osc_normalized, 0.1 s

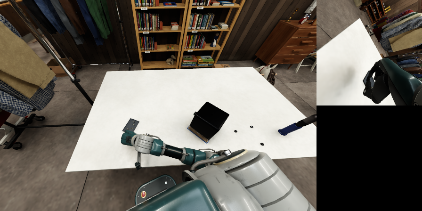R 403 35 67, 42 -15 -90, 47 88 7, 6, tips 17 31 106, 18 59 108, 6 44 70, -10 41 62, -22 39 56. Base. Head -22 52. Camera 121 -31 713, 57 -23 -79, -38 -93 0

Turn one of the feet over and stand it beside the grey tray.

[0.031, -0.048, 0.018, 0.058, 0.090, -0.030, 0.93, 0.000, 0.000, 0.000, 0.000, 0.000, 0.000, 0.000, 0.000, 0.000, 0.000, 0.000, 0.000, 0.000, 0.000, 0.000, 0.000, 0.000, 0.000, 0.000, 0.000]
